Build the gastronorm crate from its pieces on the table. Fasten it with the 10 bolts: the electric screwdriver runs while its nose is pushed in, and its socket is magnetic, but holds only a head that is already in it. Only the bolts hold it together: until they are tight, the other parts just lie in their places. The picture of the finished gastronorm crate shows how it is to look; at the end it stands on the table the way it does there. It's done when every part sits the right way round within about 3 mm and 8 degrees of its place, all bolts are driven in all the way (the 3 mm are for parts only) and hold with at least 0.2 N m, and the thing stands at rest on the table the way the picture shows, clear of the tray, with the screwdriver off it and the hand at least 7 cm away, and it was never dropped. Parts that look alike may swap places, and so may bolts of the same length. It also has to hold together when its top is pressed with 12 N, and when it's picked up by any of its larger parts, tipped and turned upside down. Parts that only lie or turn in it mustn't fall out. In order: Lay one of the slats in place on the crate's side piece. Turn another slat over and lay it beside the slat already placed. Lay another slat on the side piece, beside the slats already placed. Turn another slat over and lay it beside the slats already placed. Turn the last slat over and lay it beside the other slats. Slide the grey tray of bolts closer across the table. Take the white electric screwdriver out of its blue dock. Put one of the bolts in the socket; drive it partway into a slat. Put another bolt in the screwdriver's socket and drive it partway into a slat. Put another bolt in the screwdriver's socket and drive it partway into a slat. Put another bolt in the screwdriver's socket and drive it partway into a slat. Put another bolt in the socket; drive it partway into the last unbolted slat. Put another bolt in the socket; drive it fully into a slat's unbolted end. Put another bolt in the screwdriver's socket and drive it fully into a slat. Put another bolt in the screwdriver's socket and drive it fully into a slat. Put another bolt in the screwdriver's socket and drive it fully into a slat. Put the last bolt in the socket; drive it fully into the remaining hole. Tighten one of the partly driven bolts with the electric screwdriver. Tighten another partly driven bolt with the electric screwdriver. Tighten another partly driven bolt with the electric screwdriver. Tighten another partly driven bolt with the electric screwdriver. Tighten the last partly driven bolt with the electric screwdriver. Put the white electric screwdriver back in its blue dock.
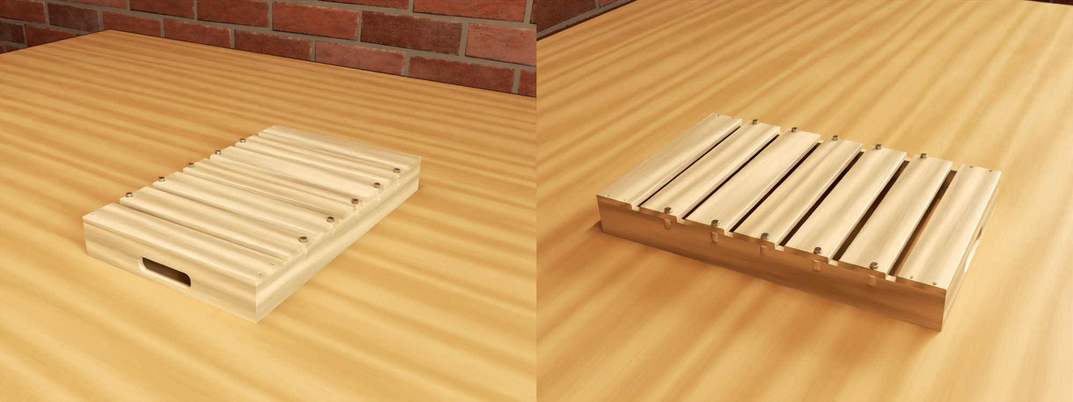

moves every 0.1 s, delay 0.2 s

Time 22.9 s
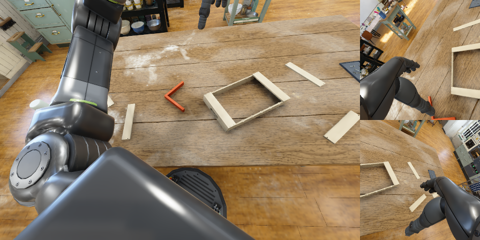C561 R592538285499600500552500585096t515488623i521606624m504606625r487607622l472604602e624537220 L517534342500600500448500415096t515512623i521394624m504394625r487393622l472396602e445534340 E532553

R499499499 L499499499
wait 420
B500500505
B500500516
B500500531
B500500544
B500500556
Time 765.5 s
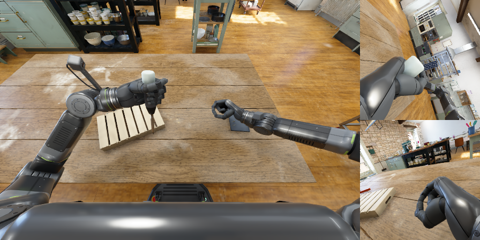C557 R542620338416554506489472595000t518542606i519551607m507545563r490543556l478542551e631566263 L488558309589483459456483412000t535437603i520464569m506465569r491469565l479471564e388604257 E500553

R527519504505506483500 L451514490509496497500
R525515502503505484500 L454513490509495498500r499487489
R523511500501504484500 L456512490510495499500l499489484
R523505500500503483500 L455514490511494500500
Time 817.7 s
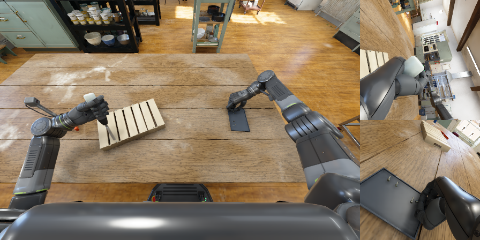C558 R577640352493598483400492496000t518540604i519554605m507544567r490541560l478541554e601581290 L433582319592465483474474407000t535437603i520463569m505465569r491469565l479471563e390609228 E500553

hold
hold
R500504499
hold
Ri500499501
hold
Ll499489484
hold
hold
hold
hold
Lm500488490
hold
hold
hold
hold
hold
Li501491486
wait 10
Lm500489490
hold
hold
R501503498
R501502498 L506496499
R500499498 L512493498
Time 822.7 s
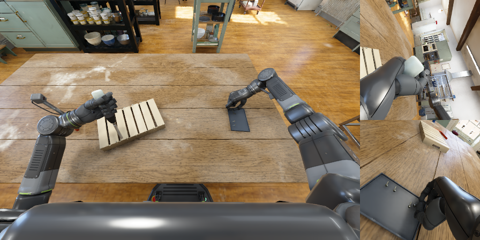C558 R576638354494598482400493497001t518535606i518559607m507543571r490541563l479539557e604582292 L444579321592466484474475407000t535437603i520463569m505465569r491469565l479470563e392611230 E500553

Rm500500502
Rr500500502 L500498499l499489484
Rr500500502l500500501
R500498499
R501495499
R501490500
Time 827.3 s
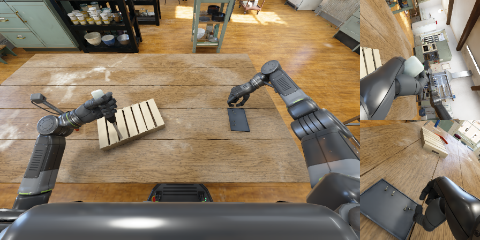C558 R576630355495598482401493488004t518534606i518561608m507544574r490541566l479539560e602579295 L444578321592466484474475407000t535437603i520463569m506465569r491469565l479471563e392611230 E500553

R503509502500491500500t500498501i500501501m499500502r500500501l500500501
R502508500m499500502 Lm500489489
R501505500
R500502499m500500501l500500501 Li501491487
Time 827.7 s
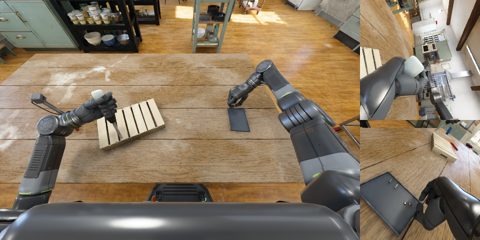C558 R576632353497598481403493476001t518535606i518559608m506543573r490540565l479539559e594576297 L443577318592466483474475407000t535437603i520463569m506465569r491469565l479471563e391610228 E500553

R500500499 Ll499489484
hold
hold
hold
hold
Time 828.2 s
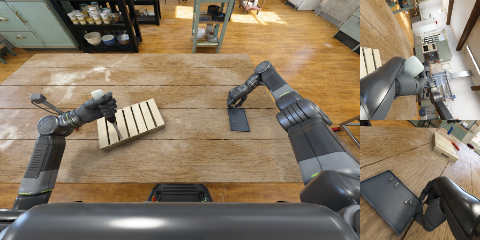C558 R577635357498598481403493475003t518534606i518560608m506543574r490541566l479539559e594577301 L444579321592466484474475407000t535437603i520463569m505465569r491469565l478471563e392611230 E500553

Lm499489490
hold
R501500498
R501502497
R501506495
R501509494
R501510494
R501509496
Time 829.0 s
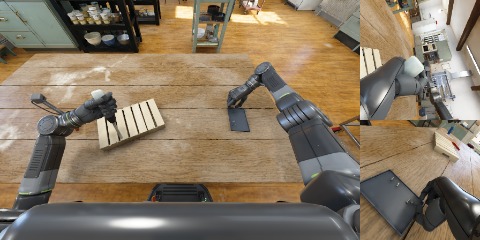C558 R577635352497598481403493476003t518534606i518560608m506543574r490541566l479539559e595578296 L443577318592466483474475407000t535437603i520463569m505465569r491469565l478471563e391610228 E500553

R501507497
R500505498
R500503499 Lm500488490
R500502499
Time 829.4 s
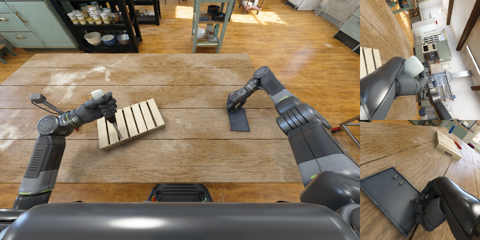C558 R577640354498598481403493475003t518534606i518560608m506543574r490541566l479539559e595580299 L444579321592466484474475407000t535437603i520463569m505465569r491469565l478471563e392611230 E500553

hold
hold
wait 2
Rt499499501
hold
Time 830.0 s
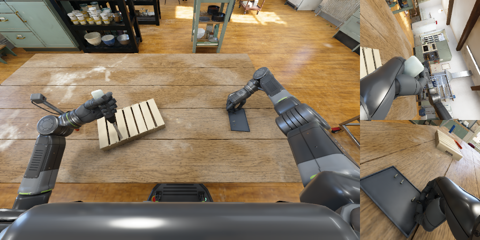C558 R577640351498598482403493476003t518534606i518560608m506543574r490541566l479539559e594579296 L443577318592466483474475407000t535437603i520463569m505465569r491469565l478471563e391610228 E500553

R501502499 Li501491486
Rt500501500i500498499
R500503499t500504499i500496498m500500498r500500499l500500499
Rt500505498i501495498m500500497r500500497l501500497
R500503499t500505498i501495498m500500497
Rt500504498m500500497r500500497
Ri500497499m500500497r500500497l501500498 Ll500489483
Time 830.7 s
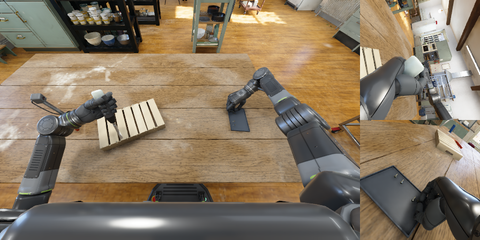C558 R577640351498598482403493476000t519539604i519556606m506543571r490541563l479539557e594579296 L443577318592466483474475407000t535437603i520463569m505465569r491469565l478471563e391610228 E500553

Rt499501500i500499500m500500497l500500498
R500502499m500500497r500500497l500500498
R500503500m500500497r500501497l500500498
Rt499500501i500500501m500500497l500501498
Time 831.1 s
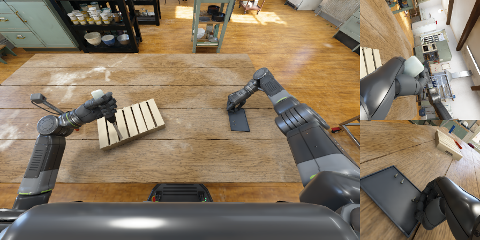C558 R577640351497598482403493476000t519540604i519554605m506543568r490540560l479539555e594579296 L443577318592466483474475407000t535437603i520463569m506465569r491469565l479471563e391610228 E500553

Ri500501501m500501498
Rt499499502m500501501r500501500l500501500
Rt499501500i500499500m500500502r500500501l500500501
R500503499t499503499i500497499m500500501r500501500l500501500
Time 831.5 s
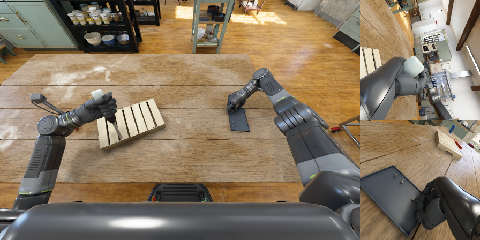C558 R577640351497598482403493476000t519540604i519554606m506544565r490541558l479540553e594579296 L443577319592466483474475407000t535437603i520463569m506465569r491469565l479471563e391610228 E500553

Rm500500498r500501499l500501499
Rr500501498l500501498
Ri501497499m500501498r500501498
Rm500501498
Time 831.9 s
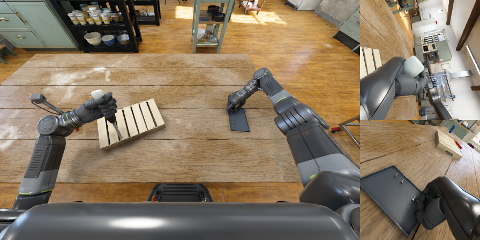C558 R577640351497598482403493476000t519540604i519554606m506544565r490542558l478541553e594579296 L443577318592466483474475407000t535437603i520463569m506465569r491469565l479471563e391610228 E500553

Rt499504499r500501499
Rl500500499
hold
Ll499489484
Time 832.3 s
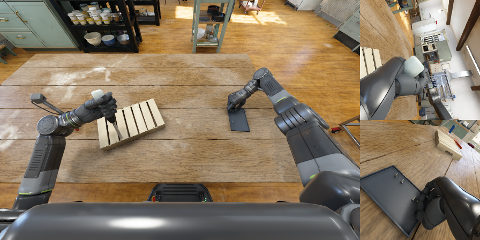C558 R577640351497598482403493476000t519540604i520554606m506545563r490543556l478541551e594579296 L443577318592466483474475407000t535437603i520463569m506465569r491469565l479471563e391610228 E500553

Ri500496498r499500499
hold
hold
hold
hold
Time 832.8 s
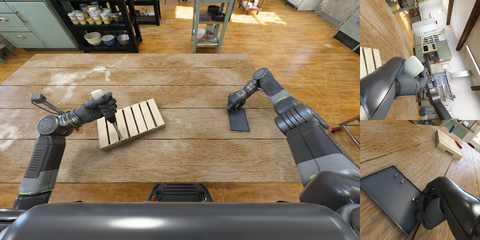C558 R577640351497598482403493476000t519540604i519554606m506545563r489543556l478541551e594579296 L443577318592466483474475407000t535437603i520463569m506465569r491469565l478471563e391610228 E500553

hold
hold
hold
hold
hold
Ll500488484
hold
Rt500503499
hold
hold
hold
hold
Ll499489484
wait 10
R500501499 L505497499
R500499500 L512494498501501501500
R499493500 L523489497503503501500i501491487
R497486500499501499500 L532485495504504501500
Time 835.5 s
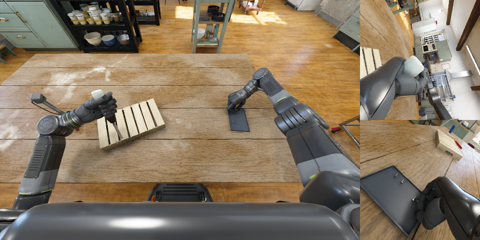C558 R577640351497598482403493476000t519540604i519553606m506545563r489543556l478541551e594579296 L444577318592466483473475407000t535437603i520463569m506465569r491469565l479471563e391610228 E500553

R493481501497503498500i501496498 L541481494505504501500
R488479503495506497500 L546479493505504501500
R483479505493510495500 L548477494505505501500
R478481506491513494500t500504499i501495497 L548477495505505501500
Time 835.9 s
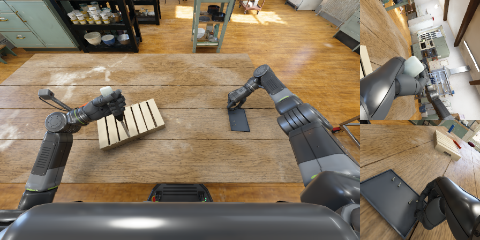C558 R575635351499598479402494479000t519540605i519553606m506545563r489543556l478541551e595578296 L458571316591467476468481407000t535437603i520463569m506465569r491469565l479471563e393612234 E500553

R476483507490514494500 L548477496505504502500
R475484507489515495500 L548477496505504502500
R476482508489515495500 L549476497504503502500
R476482508490516496500 L550477498504503503500
